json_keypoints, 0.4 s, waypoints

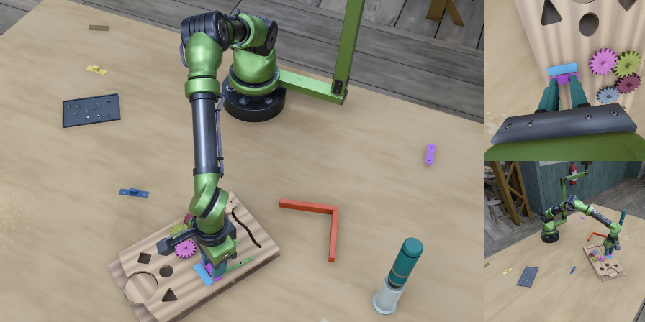R 506 137 47, 0 1 -100, -51 -86 -1, 25. Camera 936 397 993, -57 -26 -78, -42 91 0
{"arm": {"points": [505.9, 136.7, 166.8, 517.4, 156.7, 47.0, 494.7, 118.0, 46.7]}}

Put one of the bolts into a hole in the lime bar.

{"arm": {"points": [500.6, 117.1, 189.1, 506.5, 128.2, 68.7, 488.3, 102.1, 69.6]}}
